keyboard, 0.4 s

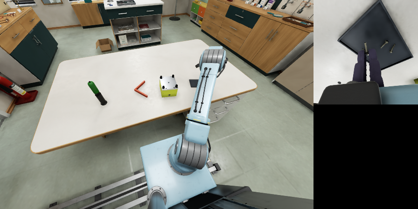R 398 605 699, -5 100 3, -48 0 -88, 6. Base. Camera 1406, 0 82 58, 100 0 0

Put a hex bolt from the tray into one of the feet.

> a35 r46 s7 i7 q3 j13 x6
